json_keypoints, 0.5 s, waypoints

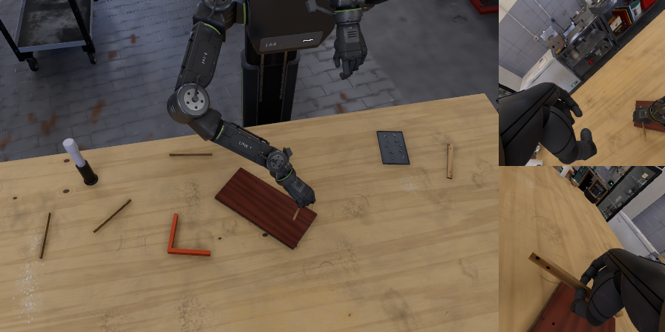R 516 -27 62, 9 8 -99, 68 72 12, 0, tips 15 31 90, 16 45 91, 6 38 54, -8 36 48, -18 35 43. L 410 38 509, 0 0 -100, -100 0 0, 11, tips 14 -23 90, 14 -56 92, 5 -36 62, -9 -34 55, -18 -32 50. Base. Camera 1083 -317 1200, -54 11 -84, 19 98 1
{"right": {"points": [505.7, -36.8, 181.1, 509.5, -34.7, 60.8, 523.1, -20.2, 63.1], "thumb": [14.7, 31.5, 90.1], "index": [16.1, 45.4, 91.5], "middle": [5.7, 37.8, 53.6], "ring": [-8.5, 35.7, 47.9], "little": [-18.4, 34.7, 43.5]}, "left": {"points": [410.2, 37.6, 628.9, 394.6, 38.0, 508.9, 425.5, 38.0, 508.9], "thumb": [14.1, -22.9, 90.3], "index": [14.3, -56.3, 91.9], "middle": [5.0, -36.3, 62.4], "ring": [-8.6, -33.7, 55.0], "little": [-18.2, -32.5, 49.8]}, "base": [0.0, 0.0, 0.000]}

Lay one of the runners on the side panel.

{"right": {"points": [535.5, -92.2, 155.9, 535.3, -91.6, 35.5, 550.7, -78.9, 37.2], "thumb": [15.5, 35.6, 88.1], "index": [16.7, 41.4, 89.5], "middle": [5.7, 37.7, 53.7], "ring": [-8.5, 35.8, 47.8], "little": [-17.5, 33.9, 43.2]}, "left": {"points": [410.0, 37.1, 629.0, 394.5, 37.6, 509.0, 425.5, 37.6, 509.0], "thumb": [14.3, -23.0, 89.9], "index": [14.3, -55.7, 91.0], "middle": [5.0, -36.3, 62.7], "ring": [-8.7, -33.8, 55.4], "little": [-18.0, -32.5, 49.8]}}
